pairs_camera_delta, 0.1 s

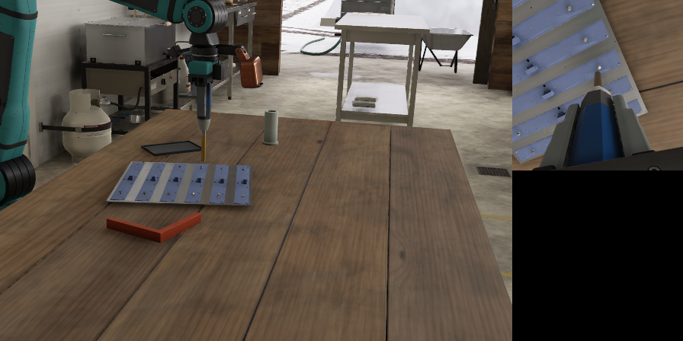R -126 -148 1678, -4 96 29, 22 -27 94, 31. Base. Camera 502, 3 -96 -29

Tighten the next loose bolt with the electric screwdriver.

position x=+4 y=+0 z=+12 rotation rx=-3.6 ry=-0.7 rz=+1.9 grip=-31 | base forward=+0 left=+0 turn_left=+0.0
